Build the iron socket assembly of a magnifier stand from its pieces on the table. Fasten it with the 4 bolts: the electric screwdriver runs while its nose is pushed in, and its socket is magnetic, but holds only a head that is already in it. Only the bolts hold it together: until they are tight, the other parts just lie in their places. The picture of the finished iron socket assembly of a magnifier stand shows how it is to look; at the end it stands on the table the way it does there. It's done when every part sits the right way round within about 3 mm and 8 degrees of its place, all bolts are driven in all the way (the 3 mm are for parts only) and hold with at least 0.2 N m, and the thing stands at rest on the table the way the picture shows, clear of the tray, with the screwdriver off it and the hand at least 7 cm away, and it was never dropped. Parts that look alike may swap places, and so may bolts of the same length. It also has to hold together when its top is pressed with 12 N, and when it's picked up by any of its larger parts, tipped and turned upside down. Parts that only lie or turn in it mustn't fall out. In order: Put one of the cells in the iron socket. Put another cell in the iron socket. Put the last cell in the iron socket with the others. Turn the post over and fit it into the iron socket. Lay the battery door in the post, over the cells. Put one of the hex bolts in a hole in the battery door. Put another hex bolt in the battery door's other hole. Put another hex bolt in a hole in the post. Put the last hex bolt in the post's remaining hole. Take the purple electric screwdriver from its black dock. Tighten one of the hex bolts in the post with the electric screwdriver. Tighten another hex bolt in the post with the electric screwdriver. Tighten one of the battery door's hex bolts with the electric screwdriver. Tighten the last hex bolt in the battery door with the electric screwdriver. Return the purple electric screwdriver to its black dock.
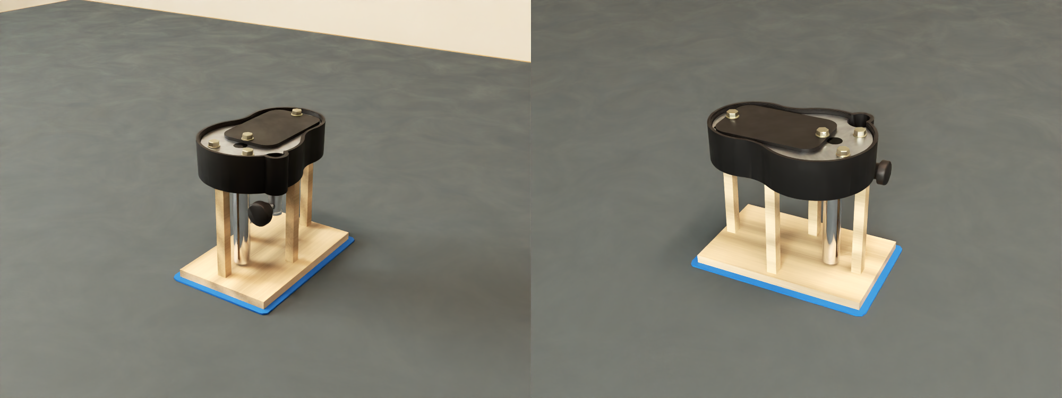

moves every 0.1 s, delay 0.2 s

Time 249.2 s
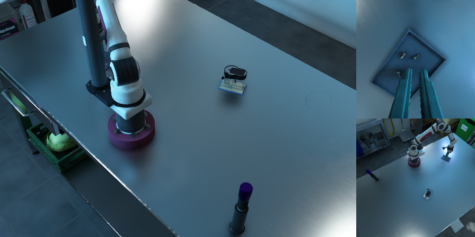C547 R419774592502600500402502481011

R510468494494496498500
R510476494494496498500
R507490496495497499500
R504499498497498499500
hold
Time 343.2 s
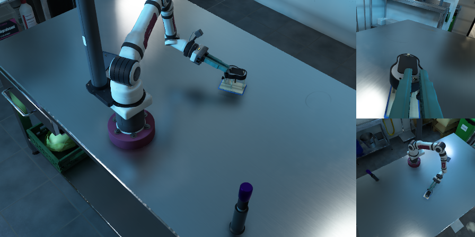C547 R553755555588524458460489409011

hold
hold
hold
hold
hold
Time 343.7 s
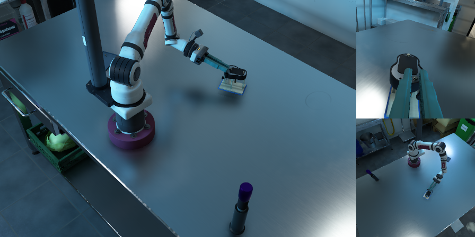C547 R553755555588524458460489409011

hold
hold
hold
hold
hold
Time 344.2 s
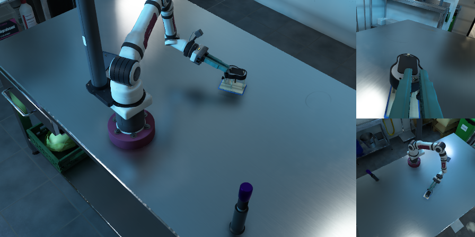C547 R553755555588524458460489409011

hold
hold
hold
hold
hold
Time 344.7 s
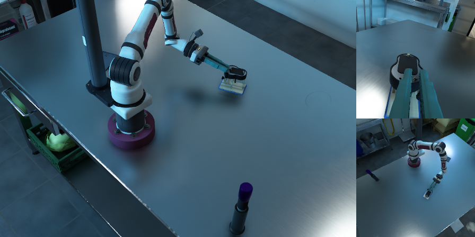C547 R553755555588524458460489409011

hold
hold
hold
hold
hold
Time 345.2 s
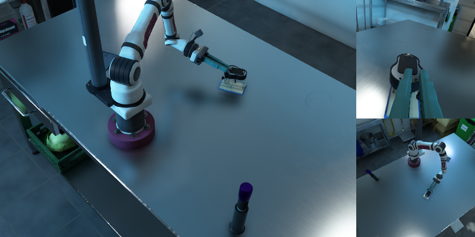C547 R553755555588524458460489409011

hold
hold
hold
hold
hold
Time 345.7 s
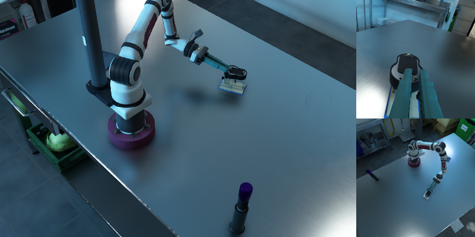C547 R553755555588524458460489409011

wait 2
R497493501503501500500
R493483502507502499500
R483485505515504498500
R473494510523507497500
R467501513529509497500
R466503512530511497500
